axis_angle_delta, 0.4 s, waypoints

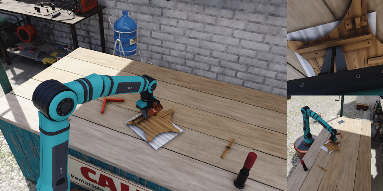R 682 -169 801, 0 1 -100, 91 -41 -1, 7. Base. Camera -267 -566 1732, 73 32 -61, 41 -91 2

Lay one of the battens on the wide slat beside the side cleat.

position: 0.1 0.2 -0.3; rotation: -0.21 0.00 -0.98 0.1; gripper: 0.0
base: 0.0 0.0 0.0
